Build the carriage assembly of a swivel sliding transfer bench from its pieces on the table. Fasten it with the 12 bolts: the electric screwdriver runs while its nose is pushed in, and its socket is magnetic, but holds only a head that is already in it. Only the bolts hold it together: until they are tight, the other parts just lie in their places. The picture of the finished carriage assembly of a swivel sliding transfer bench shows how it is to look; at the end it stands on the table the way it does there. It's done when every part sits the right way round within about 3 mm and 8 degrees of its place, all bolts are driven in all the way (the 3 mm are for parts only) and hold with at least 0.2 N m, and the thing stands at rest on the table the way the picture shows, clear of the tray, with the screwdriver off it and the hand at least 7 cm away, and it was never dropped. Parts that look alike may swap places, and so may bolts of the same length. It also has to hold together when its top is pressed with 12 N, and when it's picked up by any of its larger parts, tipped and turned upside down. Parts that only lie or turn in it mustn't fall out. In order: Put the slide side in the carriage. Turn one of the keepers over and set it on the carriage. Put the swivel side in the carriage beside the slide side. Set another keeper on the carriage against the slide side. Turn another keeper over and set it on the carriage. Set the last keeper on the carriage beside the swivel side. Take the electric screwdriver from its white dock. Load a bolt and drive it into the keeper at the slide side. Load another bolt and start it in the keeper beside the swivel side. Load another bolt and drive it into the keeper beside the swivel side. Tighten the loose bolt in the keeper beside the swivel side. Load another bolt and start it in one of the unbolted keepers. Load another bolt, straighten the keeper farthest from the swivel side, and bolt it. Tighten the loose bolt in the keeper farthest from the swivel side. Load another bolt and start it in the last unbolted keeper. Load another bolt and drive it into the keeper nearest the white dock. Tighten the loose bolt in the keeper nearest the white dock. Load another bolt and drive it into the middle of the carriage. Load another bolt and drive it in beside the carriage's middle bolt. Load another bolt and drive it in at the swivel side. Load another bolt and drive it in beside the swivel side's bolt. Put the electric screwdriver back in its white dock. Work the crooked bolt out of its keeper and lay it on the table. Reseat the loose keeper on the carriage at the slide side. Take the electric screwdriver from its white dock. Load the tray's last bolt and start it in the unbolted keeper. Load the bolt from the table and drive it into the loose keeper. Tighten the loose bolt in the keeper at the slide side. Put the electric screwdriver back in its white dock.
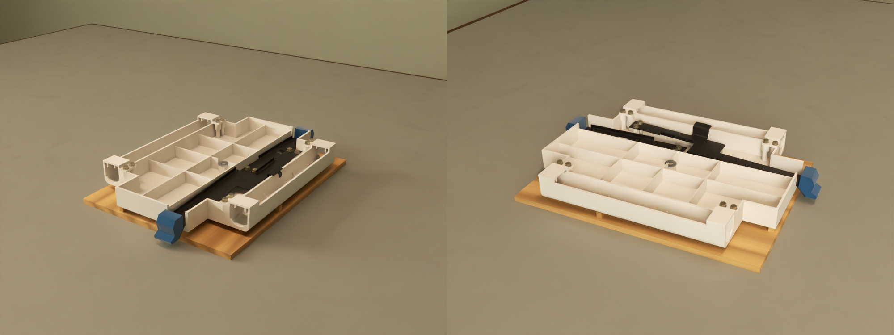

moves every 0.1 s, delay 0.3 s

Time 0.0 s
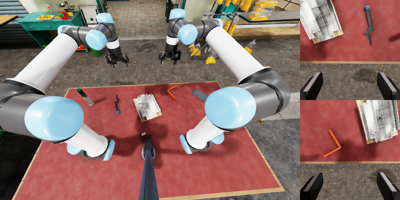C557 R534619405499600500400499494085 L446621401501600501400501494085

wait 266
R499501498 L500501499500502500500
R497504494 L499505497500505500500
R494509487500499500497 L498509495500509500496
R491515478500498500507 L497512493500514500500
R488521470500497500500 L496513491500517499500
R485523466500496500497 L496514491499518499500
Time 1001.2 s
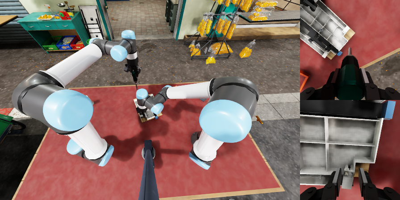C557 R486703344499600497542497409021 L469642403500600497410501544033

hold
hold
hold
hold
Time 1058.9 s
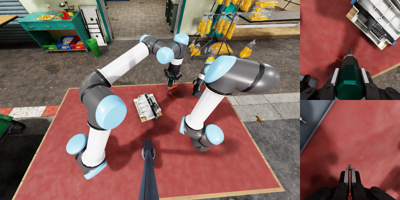C557 R604695395474587459483454413002 L540639384498600496411500545033

R481497500491514494500
R480498499490514494500
R480499500490514493500
R481499500491514493500
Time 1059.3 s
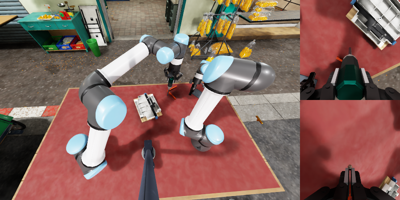C557 R595694395472584453461445426002 L540639384498600496411500545033

R481498501491514493500
R482498501490513493500
R481498500490513493500
R481498500490513492500
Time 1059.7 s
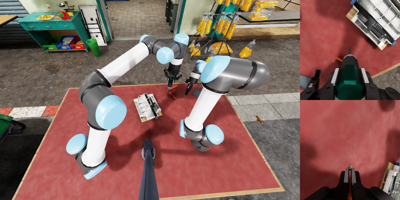C557 R587693394470580447441441445002 L540639384498600496411500545033

R481499499490512492500
R480499499490512492500
R481498501490512491500
R481498501490512491500
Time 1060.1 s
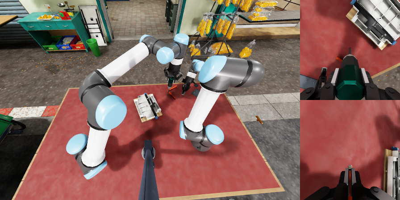C557 R578692395469575441425443468002 L540639384498600496411500545033

R481498501490512491500
R480498500490512491500
R481497500490512491500
R482497500490511490500
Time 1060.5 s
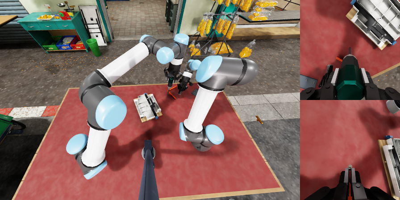C557 R568691395467569435412452493002 L540639384498600496411500545033

R482498500489511490500
R481499500489510490500
R481499500489510491500
R481498500489511490500
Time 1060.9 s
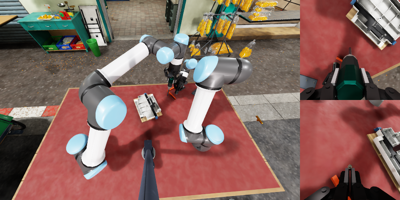C557 R561690395466564431407465513002 L540639384498600496411500545033

R481498499490511490500
R481498496490510490500
R480498491490509491500
R480498483493507494500
